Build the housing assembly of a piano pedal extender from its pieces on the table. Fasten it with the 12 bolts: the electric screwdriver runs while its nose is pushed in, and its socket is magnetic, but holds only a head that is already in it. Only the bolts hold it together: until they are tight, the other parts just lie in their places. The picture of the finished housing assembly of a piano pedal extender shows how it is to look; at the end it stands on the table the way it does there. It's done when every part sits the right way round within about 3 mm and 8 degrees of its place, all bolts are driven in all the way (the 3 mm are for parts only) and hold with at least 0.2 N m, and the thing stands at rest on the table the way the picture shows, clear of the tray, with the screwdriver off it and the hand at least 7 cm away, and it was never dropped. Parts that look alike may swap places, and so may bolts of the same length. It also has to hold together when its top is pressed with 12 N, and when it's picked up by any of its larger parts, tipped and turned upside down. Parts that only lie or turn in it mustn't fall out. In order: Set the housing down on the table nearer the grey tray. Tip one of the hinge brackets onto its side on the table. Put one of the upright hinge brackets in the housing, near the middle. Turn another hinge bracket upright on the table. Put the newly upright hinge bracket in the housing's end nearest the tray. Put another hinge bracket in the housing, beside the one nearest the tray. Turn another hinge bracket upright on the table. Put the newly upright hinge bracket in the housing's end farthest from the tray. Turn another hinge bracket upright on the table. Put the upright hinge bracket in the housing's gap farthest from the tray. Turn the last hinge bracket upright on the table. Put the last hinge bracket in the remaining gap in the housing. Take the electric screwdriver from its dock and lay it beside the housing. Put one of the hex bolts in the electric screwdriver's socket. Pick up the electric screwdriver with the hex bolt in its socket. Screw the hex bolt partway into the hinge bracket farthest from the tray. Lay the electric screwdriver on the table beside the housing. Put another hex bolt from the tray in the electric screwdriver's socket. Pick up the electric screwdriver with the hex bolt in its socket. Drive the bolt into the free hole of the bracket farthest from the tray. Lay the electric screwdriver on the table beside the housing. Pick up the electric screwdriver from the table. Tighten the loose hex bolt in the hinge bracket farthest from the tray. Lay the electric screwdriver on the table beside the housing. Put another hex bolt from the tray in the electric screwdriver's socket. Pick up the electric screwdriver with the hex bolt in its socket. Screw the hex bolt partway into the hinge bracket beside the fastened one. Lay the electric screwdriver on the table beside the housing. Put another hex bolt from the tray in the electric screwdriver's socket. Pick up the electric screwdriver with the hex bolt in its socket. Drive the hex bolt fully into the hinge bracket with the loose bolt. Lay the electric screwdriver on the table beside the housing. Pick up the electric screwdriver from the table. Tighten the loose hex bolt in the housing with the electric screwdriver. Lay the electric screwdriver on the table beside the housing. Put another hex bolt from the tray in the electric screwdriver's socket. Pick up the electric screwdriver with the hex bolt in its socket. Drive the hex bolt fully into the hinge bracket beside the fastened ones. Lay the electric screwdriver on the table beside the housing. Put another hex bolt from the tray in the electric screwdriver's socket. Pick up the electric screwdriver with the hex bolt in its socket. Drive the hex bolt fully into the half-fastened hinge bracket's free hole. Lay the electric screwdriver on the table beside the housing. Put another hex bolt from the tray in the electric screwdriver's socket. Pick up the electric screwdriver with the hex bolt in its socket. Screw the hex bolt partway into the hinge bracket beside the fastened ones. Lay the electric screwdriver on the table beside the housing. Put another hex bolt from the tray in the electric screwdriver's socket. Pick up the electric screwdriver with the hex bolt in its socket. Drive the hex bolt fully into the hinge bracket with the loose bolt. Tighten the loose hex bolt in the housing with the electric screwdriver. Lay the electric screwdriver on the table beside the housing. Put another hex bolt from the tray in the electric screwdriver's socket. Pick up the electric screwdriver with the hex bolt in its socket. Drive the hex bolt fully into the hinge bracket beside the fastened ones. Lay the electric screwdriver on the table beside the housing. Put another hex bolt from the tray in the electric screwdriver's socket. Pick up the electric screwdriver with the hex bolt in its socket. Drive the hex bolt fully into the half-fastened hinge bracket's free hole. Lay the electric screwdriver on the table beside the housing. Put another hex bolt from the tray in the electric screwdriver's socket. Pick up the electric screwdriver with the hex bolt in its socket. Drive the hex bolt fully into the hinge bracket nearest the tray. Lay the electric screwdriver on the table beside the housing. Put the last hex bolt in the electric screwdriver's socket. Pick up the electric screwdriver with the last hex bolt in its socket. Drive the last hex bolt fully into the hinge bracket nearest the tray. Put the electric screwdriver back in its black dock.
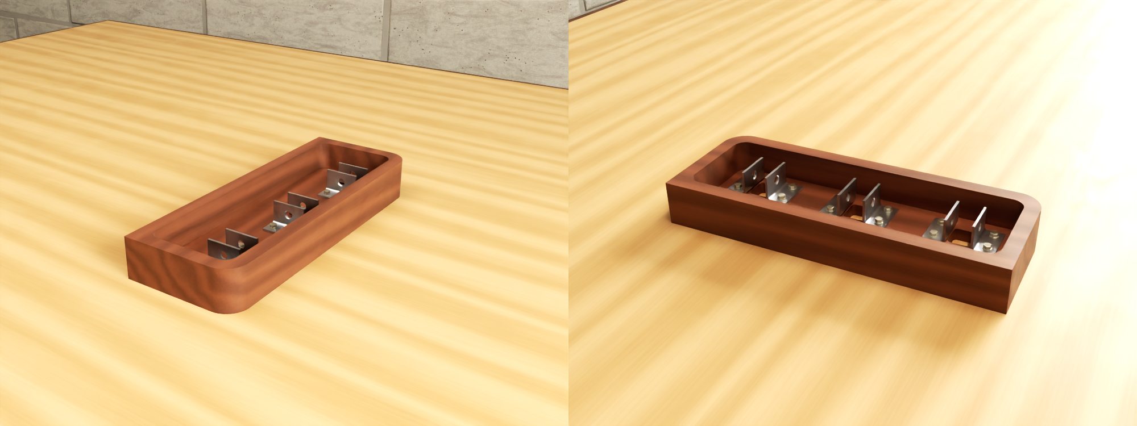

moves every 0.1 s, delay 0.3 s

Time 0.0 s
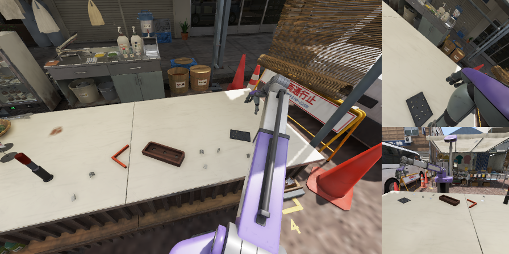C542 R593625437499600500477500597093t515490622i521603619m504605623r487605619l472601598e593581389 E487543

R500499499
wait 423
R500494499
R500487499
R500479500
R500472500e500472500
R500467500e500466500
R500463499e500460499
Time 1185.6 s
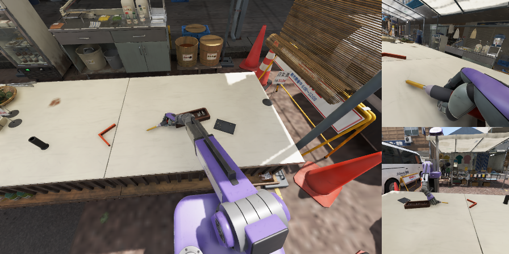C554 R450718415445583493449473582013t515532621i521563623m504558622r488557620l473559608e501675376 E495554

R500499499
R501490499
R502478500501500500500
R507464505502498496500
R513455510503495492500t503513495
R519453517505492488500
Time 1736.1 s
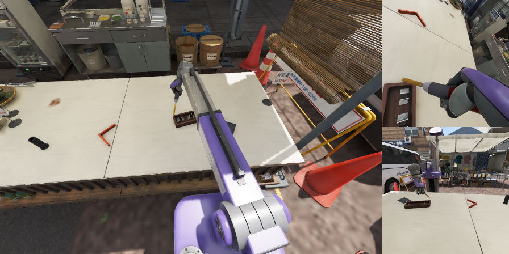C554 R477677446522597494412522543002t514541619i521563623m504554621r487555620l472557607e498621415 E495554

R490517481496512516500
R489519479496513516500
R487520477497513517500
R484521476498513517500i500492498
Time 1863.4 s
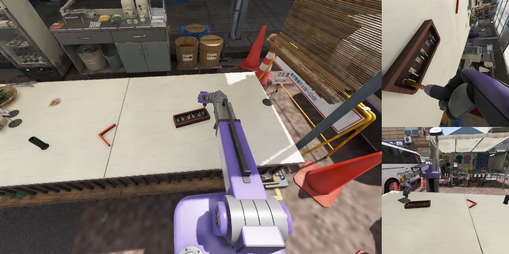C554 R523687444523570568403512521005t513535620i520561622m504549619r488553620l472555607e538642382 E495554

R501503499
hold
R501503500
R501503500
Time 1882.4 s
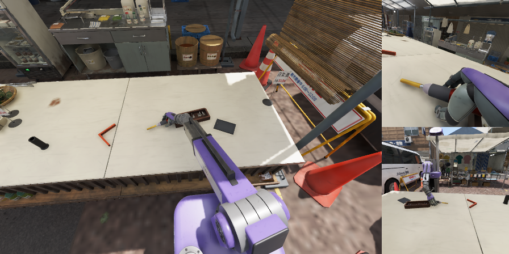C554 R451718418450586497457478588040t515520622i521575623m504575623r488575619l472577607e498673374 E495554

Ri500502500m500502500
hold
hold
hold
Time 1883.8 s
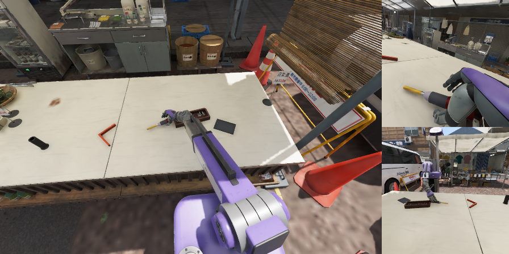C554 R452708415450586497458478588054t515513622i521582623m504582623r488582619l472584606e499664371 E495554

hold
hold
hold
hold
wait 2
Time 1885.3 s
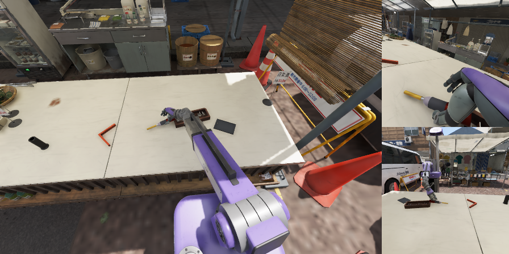C554 R452704415450586497457478588058t515508623i520588622m504573621r488577619l473582606e499660371 E495554

Rm501495490r501495490l504489477
Rr500499497l502498493
Rr500498494l501499496
hold
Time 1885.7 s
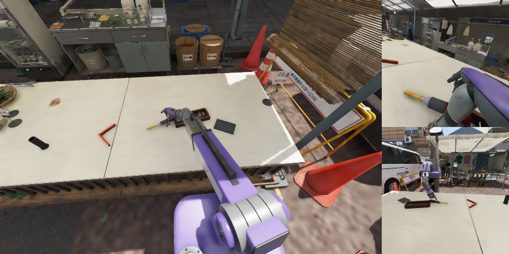C554 R452704415450586497457478588065t515490622i515603619m506538589r491533584l480534577e499660371 E495554

R506498499500500499500t500504500i500497501
R516496499t500507500i500494502
R529493500500499498500t500510500i500491502
R541493501501499497500t500511500i499490502
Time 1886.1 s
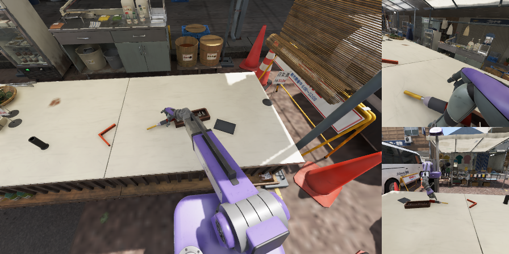C554 R452704415450586497457478588065t515490622i515603619m506537587r491532579l482532571e499660371 E495554

R550494502501499496500t500510497i499491498
R556495502500499495500t500511490i500491493
R557495502500499494500t501510487i501491488
R558495501500499493500t501509488i502490486
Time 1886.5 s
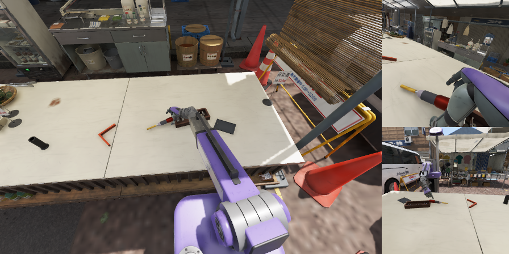C554 R463702416452588498456479587048t515501622i515593621m506537587r491531579l482532570e506658371 E495554

R558496501500499492500t501509492i501490490
R559496501500499492500t501510494i501490495
R559497502500498491500t501510496i501490498
R560499503501498491500t501510498i501490500
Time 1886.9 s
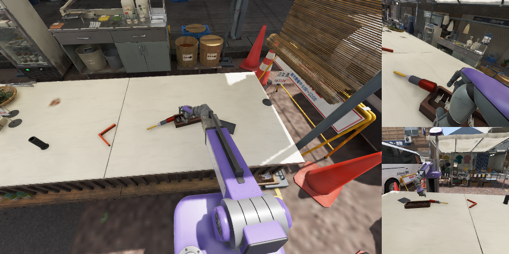C554 R485700416459591498453481587030t516514609i516580608m506537587r491531579l482532570e522654371 E495554

R559501503501498491500t501511499i502490499
R559502502500499491500t500510500i501490499
R558502502500499491500i500495499
R557501502500498491500t500505500i500496499
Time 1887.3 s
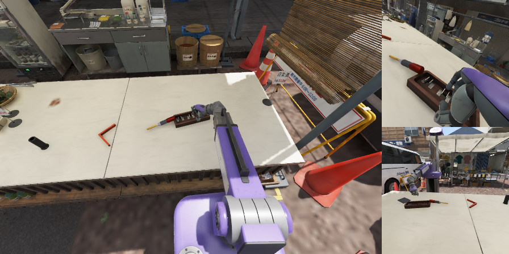C554 R507700417469595498450486585011t517526604i517568605m506536587r491531579l482532570e537651372 E495554

R557501502501498491500t501497498i501496498m500500499r500500498l501500500
R557502501501498491500t501504496i502489494m500498496r500499496l501499497
R558502500501499492500t502511492i504485490m500498496l502499496
R557502499501499492500t501512494i502489493m500498496r500499496
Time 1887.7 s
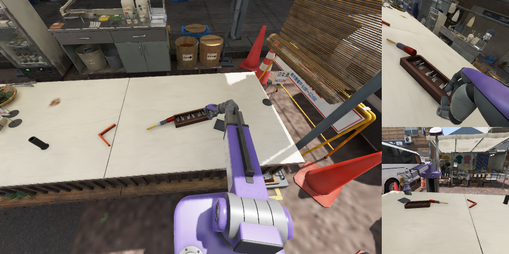C554 R529701418480598498447491584000t517535604i518561604m506536587r491531579l482532570e552649373 E495554

R557502500501499492500t499498502i498508505m500501503r500501502l500501502
R556503502500499493500m500501503l500501502
R553505503500499494500t499496503i498509505m500502504
R548506503500499495500t500498503l500501502
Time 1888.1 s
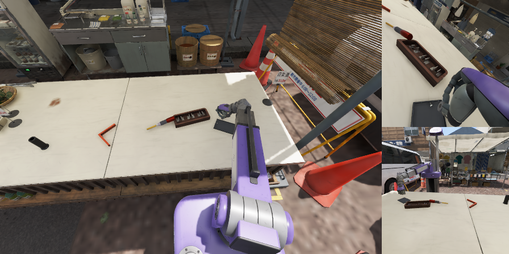C554 R551702418489599499445495583000t518540600i521550598m507534583r491530575l483531566e567648374 E495554

R539509502501499496500t500499502
R530512501500500497500
R518512500500500498500
R508507500500500498500l500500501
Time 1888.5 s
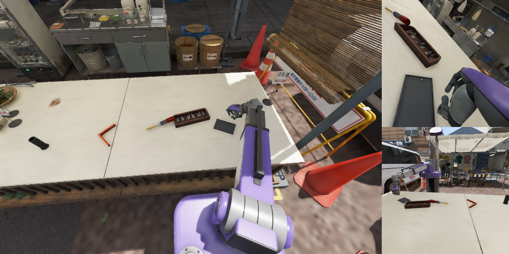C554 R571704420497600500443498582000t517536604i519560604m507536587r491532578l482532569e581649376 E495554

hold
R500500499
hold
hold
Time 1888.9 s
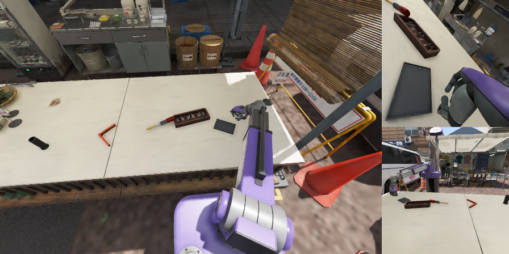C554 R577708420499600500443500582000t517536604i519560604m507536587r491532578l482532570e587652376 E495554

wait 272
Rt500501499i500500502
Rt500504495i499497508
Rt502508486i498494514
Rt503508480i499491513l500500501
Rt503506482l499500501
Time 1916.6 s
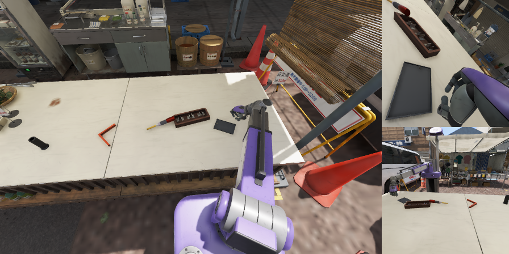C554 R577708420499600500443500582000t517536604i519560605m507536587r491532578l482532570e587652376 E495554

Rt501503491
Rt501501496i501496499
Rt500500497i500498499
Rt500500498i500499500
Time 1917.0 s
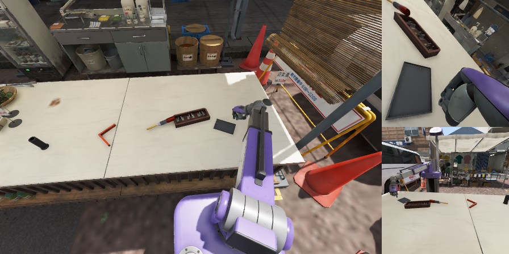C554 R577708420499600500443500582000t521545584i517552620m507536587r491532578l481532571e587652376 E495554

Rt500500498
Rt500500498
R492499499
R481500499
R468502498
R459504498
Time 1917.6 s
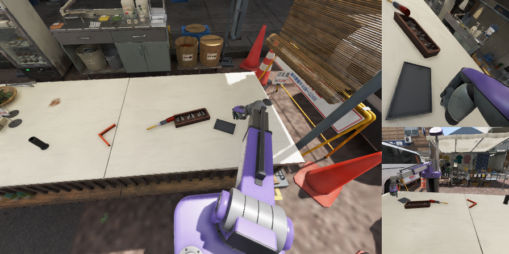C554 R577708420499600500443500582000t521544581i518550619m507536586r491532578l481532571e587652376 E495554

R453507498
R451509498
R454512498500500501500
R461514497
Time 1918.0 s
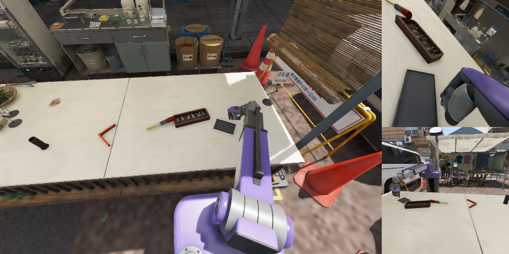C554 R567709420500600500443500582000t521544581i518550619m507536586r491532578l481532571e578653376 E495554

R474516499
R485517500
R495513501
R502506500
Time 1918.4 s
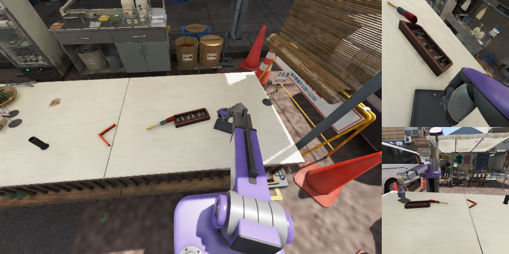C554 R550714419499600499443500582000t521544581i518550619m507536586r491532578l481532571e564656375 E495554

R505502499
R505502499
R505502499
R505501499
